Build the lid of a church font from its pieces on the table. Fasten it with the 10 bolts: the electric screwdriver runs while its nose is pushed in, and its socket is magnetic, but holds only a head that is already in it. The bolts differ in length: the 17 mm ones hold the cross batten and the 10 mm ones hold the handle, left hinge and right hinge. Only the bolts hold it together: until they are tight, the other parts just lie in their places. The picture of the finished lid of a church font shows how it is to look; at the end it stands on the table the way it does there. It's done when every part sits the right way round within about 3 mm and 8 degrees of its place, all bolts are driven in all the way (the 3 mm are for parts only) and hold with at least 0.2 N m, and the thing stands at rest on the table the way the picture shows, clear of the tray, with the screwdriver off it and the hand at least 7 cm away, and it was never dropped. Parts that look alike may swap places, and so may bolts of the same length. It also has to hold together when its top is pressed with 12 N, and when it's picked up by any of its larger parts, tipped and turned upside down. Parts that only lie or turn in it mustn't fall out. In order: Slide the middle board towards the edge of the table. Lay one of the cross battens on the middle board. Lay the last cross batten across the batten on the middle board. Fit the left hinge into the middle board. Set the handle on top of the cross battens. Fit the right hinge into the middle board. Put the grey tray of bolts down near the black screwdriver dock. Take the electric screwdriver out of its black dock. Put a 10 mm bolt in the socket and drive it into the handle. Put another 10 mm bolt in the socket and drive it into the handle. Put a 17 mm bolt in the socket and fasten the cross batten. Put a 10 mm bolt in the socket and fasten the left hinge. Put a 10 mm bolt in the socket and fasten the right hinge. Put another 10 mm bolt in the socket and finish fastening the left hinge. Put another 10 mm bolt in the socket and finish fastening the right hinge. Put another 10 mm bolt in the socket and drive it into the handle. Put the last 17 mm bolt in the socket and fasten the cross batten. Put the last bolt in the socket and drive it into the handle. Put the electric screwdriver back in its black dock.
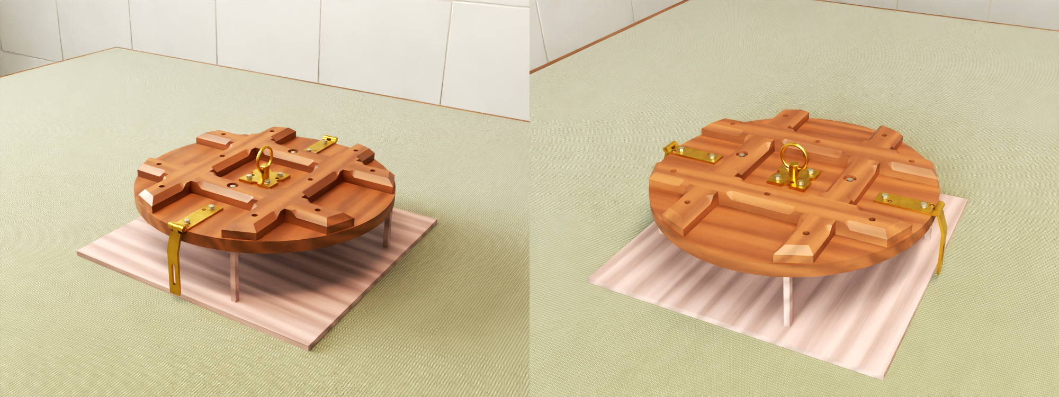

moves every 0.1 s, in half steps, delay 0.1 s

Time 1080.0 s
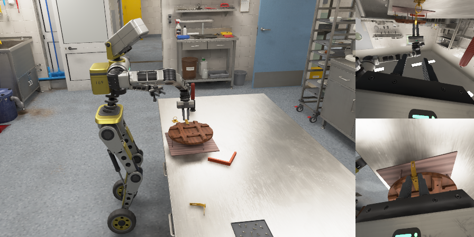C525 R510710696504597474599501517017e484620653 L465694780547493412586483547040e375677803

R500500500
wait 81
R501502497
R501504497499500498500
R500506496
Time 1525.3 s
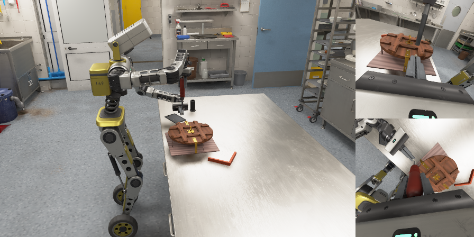C525 R504655708500600500592500461031e489613639 L503703709512510401401500488002e428681776

R500506502
hold
hold
hold
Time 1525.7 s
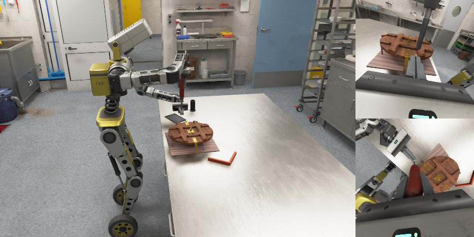C525 R503656709500600500592500461031e489614639 L503703709512510401401500488002e428681776

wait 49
R500502500
R500506502
R500510502e500498500
R502510502
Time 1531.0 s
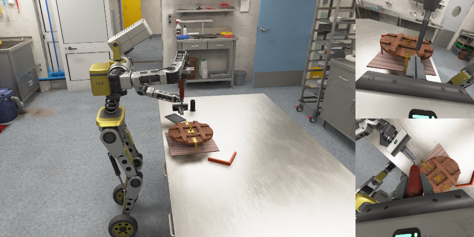C525 R503657709500600500592500461031e489614639 L503704709512510401401500488002e428681776

R502510502
R500510502
R498510500
R498510500
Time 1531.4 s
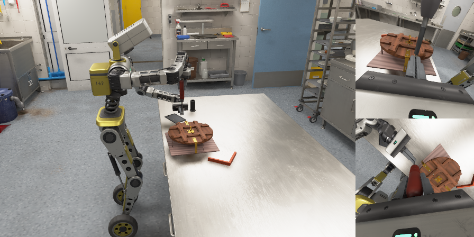C525 R504660709500600500592500461031e489615639 L503704709512510401401500488002e428680776

R500510500
R500508500
R500508500
R502508500
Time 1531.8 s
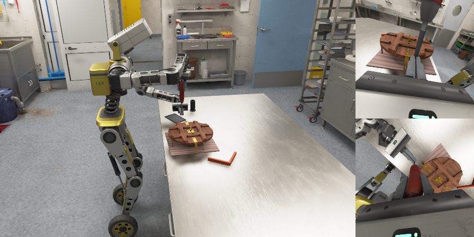C525 R503661709500600500592500461031e489616639 L503704709512511401401500488002e428680776

hold
hold
R500502498
R498500498 L500494498
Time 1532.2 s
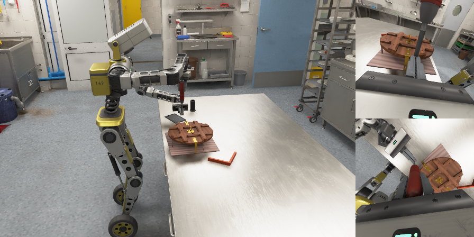C525 R504662709499600500592501461031e489616639 L503704709512511401401500488002e428680776

R498498498
R500498500
R500498500
hold
